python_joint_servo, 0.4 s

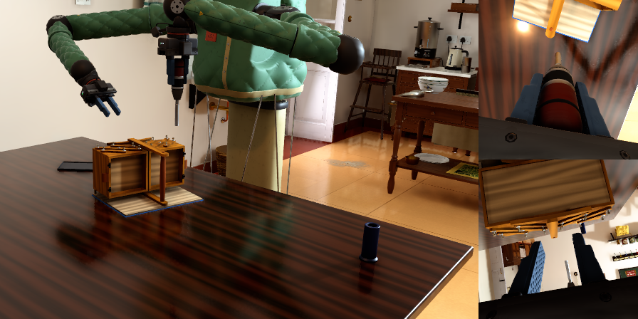R joints 79 53 -99 117 -71 27 139, 674 -44 238, 8 83 -56, -100 10 0, 33. L joints 79 56 -68 111 88 -103 134, 730 308 395, 0 0 -100, -99 16 0, 35. Torso joints 756. Camera 1955 1449 631, -78 -57 -27, -60 80 5
right.servo_j([1.382, 0.917, -1.720, 2.047, -1.236, 0.473, 2.430])
right.gripper.move(0.033)
left.servo_j([1.374, 0.982, -1.195, 1.933, 1.535, -1.804, 2.334])
left.gripper.move(0.035)
torso.move(0.756)

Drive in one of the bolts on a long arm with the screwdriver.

right.servo_j([1.387, 0.919, -1.720, 2.051, -1.241, 0.470, 2.439])
left.servo_j([1.376, 0.819, -1.233, 1.909, 1.504, -1.799, 2.611])
left.gripper.move(0.025)
torso.move(0.754)
